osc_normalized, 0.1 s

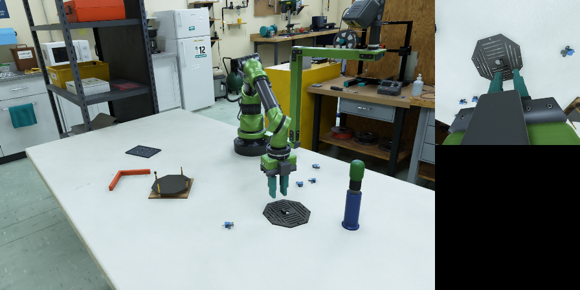R 304 418 80, 0 0 -100, 92 -38 0, 26. Camera 946 965 590, -56 -73 -38, -77 63 -6

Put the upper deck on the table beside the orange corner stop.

[-0.008, 0.009, -0.053, -0.009, 0.001, 0.008, 0.44]
